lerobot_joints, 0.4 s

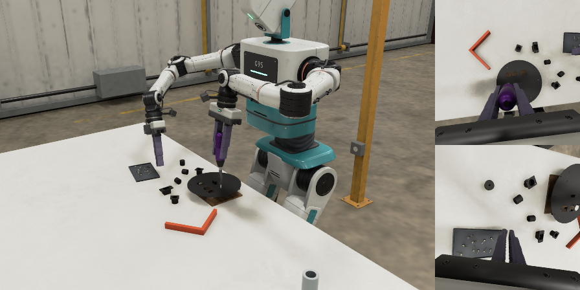R joints 72 53 -89 97 -91 60 -133, 486 -193 54, 9 35 -93, 10 93 36, 7. L joints 90 33 -88 124 -100 92 -87, 383 97 177, 18 1 -98, 5 -100 0, 33. Torso joints 361. Base. Camera 1081 1237 751, -48 -79 -38, -85 52 -2
{"right_j1.pos": 71.6, "right_j2.pos": 53.2, "right_j3.pos": -88.9, "right_j4.pos": 97.2, "right_j5.pos": -90.9, "right_j6.pos": 59.6, "right_j7.pos": -132.7, "right_grip.pos": 6, "left_j1.pos": 89.6, "left_j2.pos": 33.4, "left_j3.pos": -88.5, "left_j4.pos": 123.7, "left_j5.pos": -99.6, "left_j6.pos": 91.8, "left_j7.pos": -87.1, "left_grip.pos": 26, "t1.pos": 361.4, "forward.pos": 0.0, "left.pos": 0.0, "turn_left.pos": 0.0}

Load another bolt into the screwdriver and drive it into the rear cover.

{"right_j1.pos": 79.8, "right_j2.pos": 39.2, "right_j3.pos": -96.0, "right_j4.pos": 83.7, "right_j5.pos": -95.0, "right_j6.pos": 74.3, "right_j7.pos": -157.9, "right_grip.pos": 7, "left_j1.pos": 90.4, "left_j2.pos": 33.5, "left_j3.pos": -88.8, "left_j4.pos": 123.8, "left_j5.pos": -99.1, "left_j6.pos": 91.5, "left_j7.pos": -87.0, "left_grip.pos": 18, "t1.pos": 360.8, "forward.pos": 0.0, "left.pos": 0.1, "turn_left.pos": 0.0}
